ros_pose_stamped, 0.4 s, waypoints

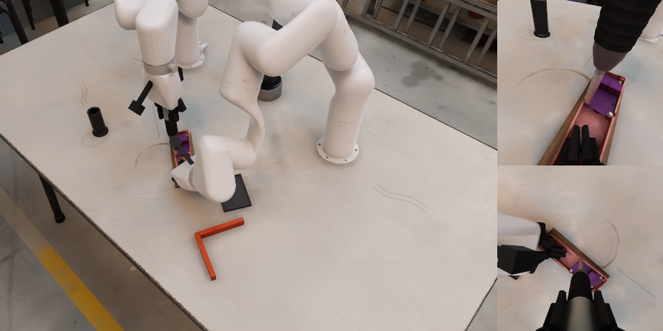R 414 5 189, 0 0 -100, 9 -100 0, 30. L 434 66 37, -24 -79 -56, -97 17 17, 3. Camera 933 750 1001, -49 -43 -76, -67 74 1
right_pose: {position: {x: 0.4144, y: 0.0047, z: 0.1892}, orientation: {x: -0.999, y: -0.043, z: 0.000, w: 0.002}}
right_gripper: {position: 0.0303}
left_pose: {position: {x: 0.4340, y: 0.0662, z: 0.0368}, orientation: {x: 0.598, y: -0.650, z: 0.240, w: 0.403}}
left_gripper: {position: 0.0033}

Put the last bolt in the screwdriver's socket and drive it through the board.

right_pose: {position: {x: 0.4145, y: 0.0033, z: 0.1819}, orientation: {x: -0.999, y: -0.043, z: -0.002, w: 0.003}}
right_gripper: {position: 0.0000}
left_pose: {position: {x: 0.4318, y: 0.0666, z: 0.0332}, orientation: {x: 0.600, y: -0.650, z: 0.236, w: 0.403}}
left_gripper: {position: 0.0070}
